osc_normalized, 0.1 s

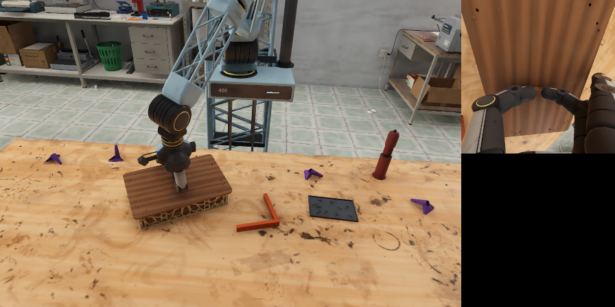R 609 -162 79, -22 -7 -97, -85 -47 23, 9, tips 0 -16 158, 30 108 170, 0 16 161, -30 108 170. Camera 1359 60 702, -83 -6 -56, -8 100 2

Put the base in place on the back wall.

[-0.002, 0.001, -0.006, 0.003, -0.009, 0.000, 1.00, 0.000, 0.000, 0.000, 0.000, 0.000, 0.000, 0.000, 0.000, 0.000, 0.000, 0.000, 0.000]
